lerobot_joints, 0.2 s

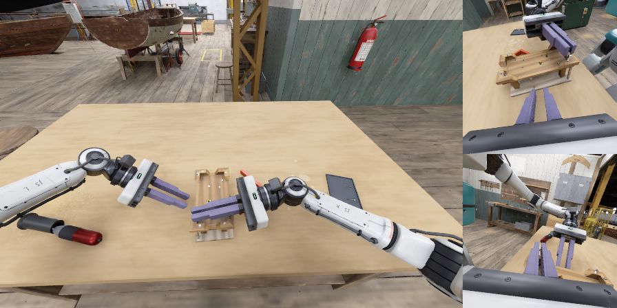R joints 37 36 -62 101 -48 45 -90, 356 78 877, -17 98 -9, 98 17 7, 6. L joints 53 56 -67 94 -62 63 -76, 441 140 804, -7 -76 -64, -100 9 0, 20. Torso joints 299. Base. Camera 153 -3 1274, 73 -2 -68, -3 -100 0
{"right_j1.pos": 36.6, "right_j2.pos": 36.3, "right_j3.pos": -62.2, "right_j4.pos": 100.9, "right_j5.pos": -48.0, "right_j6.pos": 45.3, "right_j7.pos": -90.2, "right_grip.pos": 4, "left_j1.pos": 53.0, "left_j2.pos": 56.5, "left_j3.pos": -67.3, "left_j4.pos": 93.7, "left_j5.pos": -61.7, "left_j6.pos": 62.6, "left_j7.pos": -76.1, "left_grip.pos": 16, "t1.pos": 299.3, "forward.pos": 0.0, "left.pos": 0.0, "turn_left.pos": 0.0}

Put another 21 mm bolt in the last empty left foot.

{"right_j1.pos": 36.4, "right_j2.pos": 36.1, "right_j3.pos": -62.1, "right_j4.pos": 100.6, "right_j5.pos": -47.9, "right_j6.pos": 45.5, "right_j7.pos": -90.6, "right_grip.pos": 0, "left_j1.pos": 53.0, "left_j2.pos": 56.5, "left_j3.pos": -67.3, "left_j4.pos": 93.7, "left_j5.pos": -61.7, "left_j6.pos": 62.6, "left_j7.pos": -76.1, "left_grip.pos": 16, "t1.pos": 299.4, "forward.pos": 0.0, "left.pos": 0.0, "turn_left.pos": 0.0}
